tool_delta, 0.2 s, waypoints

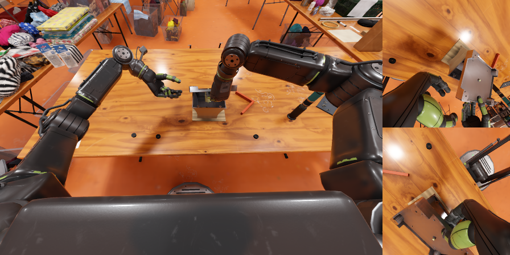R 107 394 434, -22 65 73, 14 76 -63, 0, tips 13 45 122, 19 57 125, 3 56 125, -13 56 124, -27 52 109. L -55 370 425, 97 0 -24, 1 -100 1, 44, tips 15 -18 124, 24 -76 125, 6 -76 125, -10 -40 66, -21 -39 60. Base. Head -1 58. Camera 603, 0 85 52, 100 0 0

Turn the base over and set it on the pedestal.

R497512502507500499500t505525486i501478489m501491496r500501500l500501500 L500500500500500500501t500499500i500500500m500500500r500500499l500500500 B500500500
